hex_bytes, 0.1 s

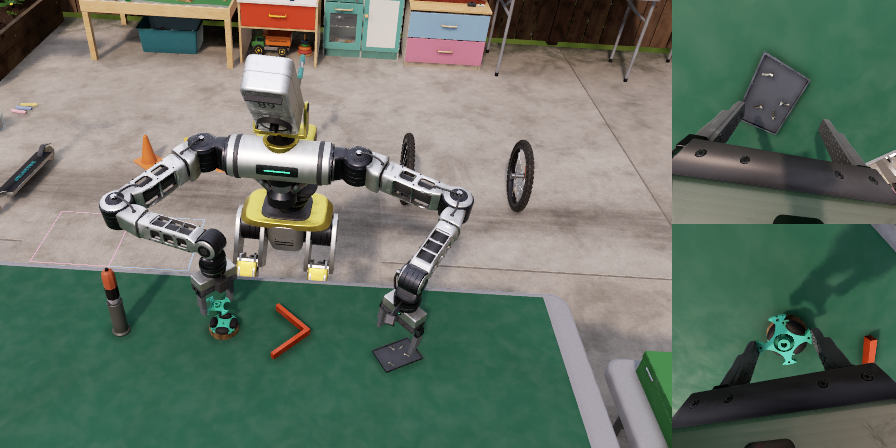R -262 1206 1158, 0 100 -1, 72 0 69, 73. L 220 1232 1087, -8 100 1, -68 -6 73, 104. Base. Camera 1286, 3 62 78, 100 -5 0

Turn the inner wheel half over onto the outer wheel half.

80080080080080080063C7EB7C681683A7D78090E6800800800
